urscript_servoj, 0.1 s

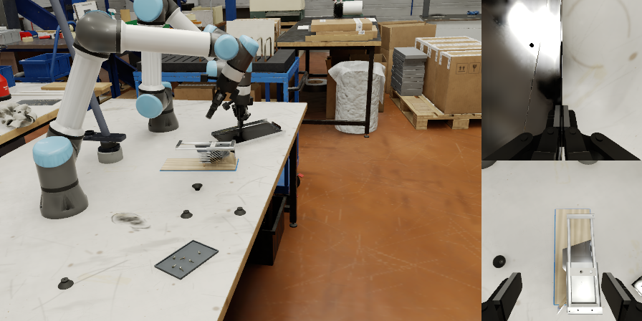R joints 26 25 74 69 81 15, 464 -32 228, -52 -8 -85, -15 99 0, 85. L joints -8 7 129 129 98 41, 466 371 57, -12 11 -99, -73 66 17, 1. Camera 982 -1583 703, -24 89 -38, 97 24 -4
servoj([0.4535, 0.4435, 1.2903, 1.1974, 1.4144, 0.2627]) # right
rq_move(1) # right
servoj([-0.1315, 0.1144, 2.2524, 2.2560, 1.7018, 0.7086]) # left
rq_move(253) # left

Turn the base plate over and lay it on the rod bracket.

servoj([-0.0765, 0.1522, 2.1563, 2.1111, 1.7752, 0.7760]) # left
rq_move(255) # left
